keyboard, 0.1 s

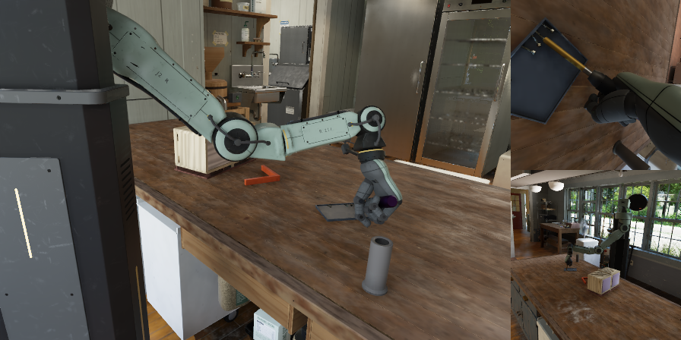R 274 400 759, -50 77 -40, 86 49 -12, 0, tips 44 76 123, 27 50 77, 7 48 77, -13 45 71. Base. Camera 425, 1 32 95, 100 -2 0

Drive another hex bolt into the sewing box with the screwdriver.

> f1 ring -1 1 0
